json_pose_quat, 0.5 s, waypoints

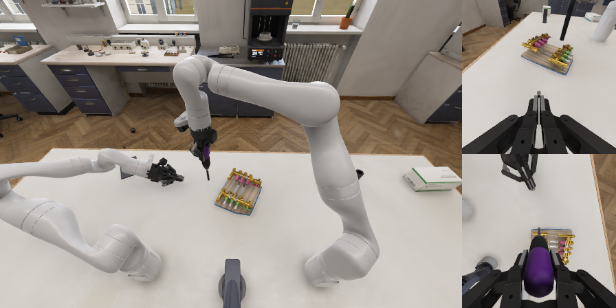R 391 119 320, 0 1 -100, 92 -39 -1, 35. L 422 276 100, 8 -86 -51, -99 -13 7, 2. Camera -81 2 826, 68 2 -73, 3 -100 0
{"right": {"position": [0.391, 0.119, 0.320], "rotation": [0.003, -0.834, -0.552, 0.000], "gripper": 0.035}, "left": {"position": [0.422, 0.276, 0.100], "rotation": [0.350, 0.664, -0.559, 0.353], "gripper": 0.002}}

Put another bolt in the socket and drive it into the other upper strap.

{"right": {"gripper": 0.000}, "left": {"position": [0.394, 0.175, 0.095], "rotation": [0.406, 0.595, -0.539, 0.436], "gripper": 0.000}}
